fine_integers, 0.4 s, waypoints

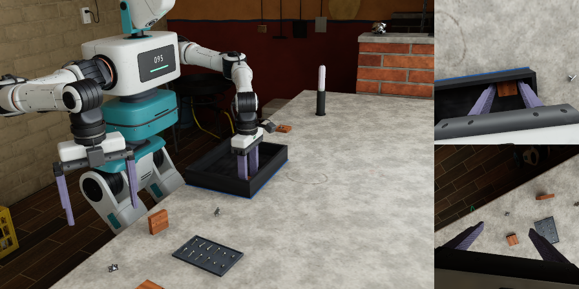R 411 -585 169, 0 0 -100, 58 81 0, 128. L 516 -77 22, 0 0 -100, 0 -100 0, 62. Base. Camera 1050 -1151 637, -48 80 -38, 87 49 -5
41097,-58521,16872,9559,29920,-3,12800,51587,-7659,2206,-31377,76,-73,6210,0,0,0

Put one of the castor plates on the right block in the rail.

41097,-58521,13872,9570,29951,75,8516,51587,-7659,6206,-31363,96,-70,6210,4,-12,-2
